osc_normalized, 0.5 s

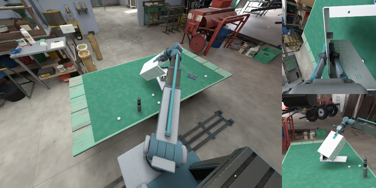R 683 -373 324, 65 33 -68, -41 -61 -68, 0. Base. Head -28 50. Camera 24 133 806, 57 -31 -76, -47 -88 0

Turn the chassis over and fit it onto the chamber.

[-0.174, -0.262, -0.006, 0.216, -0.409, -0.317, 1.00, 0.000, 0.000, 0.000, 0.000, 0.000]
